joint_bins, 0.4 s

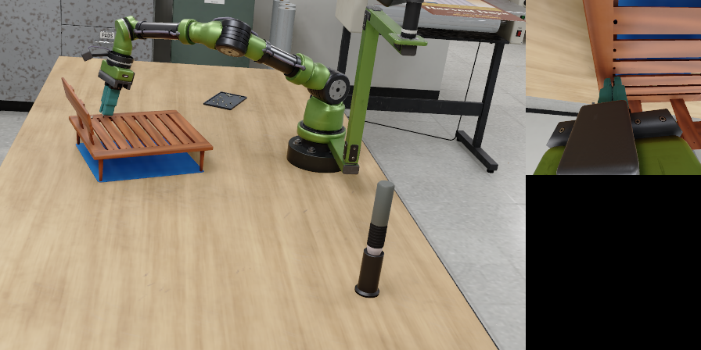R joints -25 63 -68 71 45 89 83, 571 -51 97, 22 11 -97, -50 87 -1, 6. Camera 432 1802 748, -14 -90 -40, -99 11 10

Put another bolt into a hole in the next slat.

127 130 126 129 130 128 127 0
